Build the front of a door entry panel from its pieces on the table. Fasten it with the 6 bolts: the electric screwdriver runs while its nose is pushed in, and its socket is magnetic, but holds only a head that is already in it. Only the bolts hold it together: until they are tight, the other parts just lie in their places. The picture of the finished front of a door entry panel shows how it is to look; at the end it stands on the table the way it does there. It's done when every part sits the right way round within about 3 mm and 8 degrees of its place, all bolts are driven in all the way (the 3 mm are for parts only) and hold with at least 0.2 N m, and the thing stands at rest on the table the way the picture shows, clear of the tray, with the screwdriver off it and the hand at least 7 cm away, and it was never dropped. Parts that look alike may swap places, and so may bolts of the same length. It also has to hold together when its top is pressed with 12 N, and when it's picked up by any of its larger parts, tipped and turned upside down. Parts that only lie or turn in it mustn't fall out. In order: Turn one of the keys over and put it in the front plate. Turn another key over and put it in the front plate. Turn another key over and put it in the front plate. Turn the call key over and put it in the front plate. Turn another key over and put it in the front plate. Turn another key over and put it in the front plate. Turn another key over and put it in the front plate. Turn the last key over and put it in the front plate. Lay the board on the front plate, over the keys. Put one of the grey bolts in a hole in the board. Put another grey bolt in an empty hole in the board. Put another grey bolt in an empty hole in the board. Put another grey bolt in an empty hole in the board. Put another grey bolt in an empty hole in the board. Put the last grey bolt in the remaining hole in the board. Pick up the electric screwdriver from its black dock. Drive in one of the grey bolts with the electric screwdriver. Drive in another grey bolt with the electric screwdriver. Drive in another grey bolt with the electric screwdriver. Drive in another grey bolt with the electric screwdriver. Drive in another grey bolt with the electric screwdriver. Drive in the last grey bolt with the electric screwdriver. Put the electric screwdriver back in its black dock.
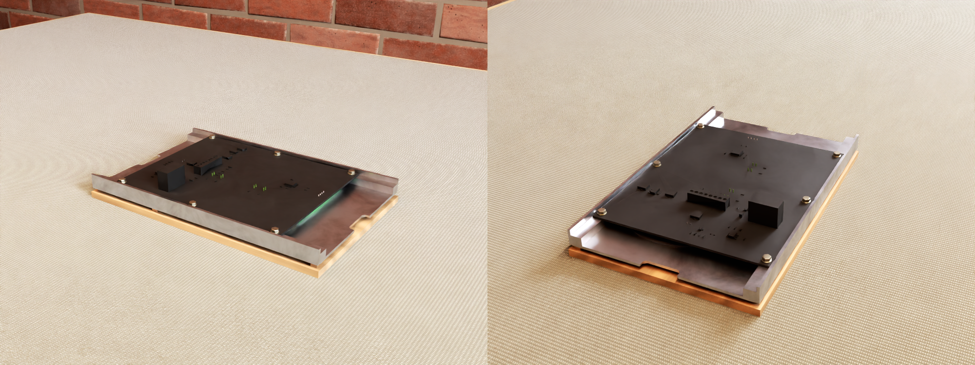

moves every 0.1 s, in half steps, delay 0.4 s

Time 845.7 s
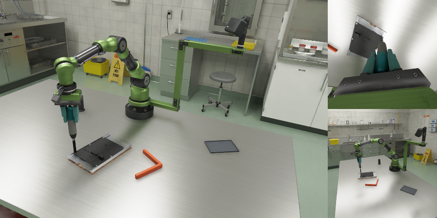C527 R417630472500600505400501491031e453564537

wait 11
R500500500
R500504500
R500506500
R500508500
R500510500
hold
R500508500
R500508500
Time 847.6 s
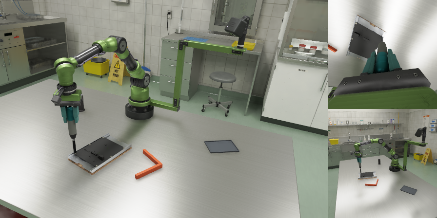C527 R417631471500600506400500491031e453564537

R500510500
hold
R500510500
hold
